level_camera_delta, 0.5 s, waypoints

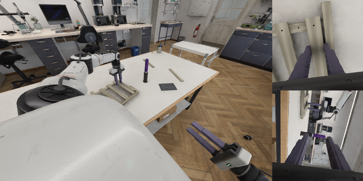R 266 417 201, -57 1 82, -1 -100 0, 46. L -159 516 675, 0 100 1, 66 0 75, 33. Base. Head 55 42. Camera 1316, 0 67 74, 100 0 0

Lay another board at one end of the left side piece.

R500500500500500500500 L500500499500500500515 B500500500
